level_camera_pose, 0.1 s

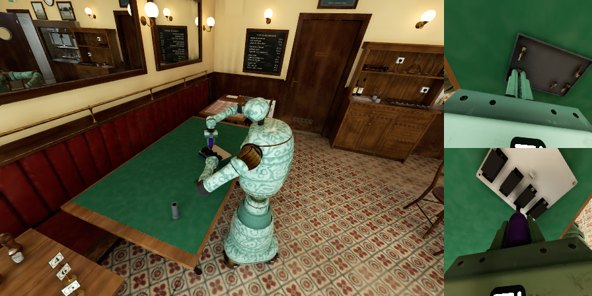R -61 806 1397, 1 100 0, 99 -1 14, 37. L -36 981 1082, 0 100 0, -82 0 57, 4. Base. Camera 996, 2 52 86, 100 -4 0
R485702599501600500599499514037 L491745520500600500418500557004 B500500500

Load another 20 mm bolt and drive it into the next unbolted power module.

R485702599500600500599500514027 L491745521500600500418500557000
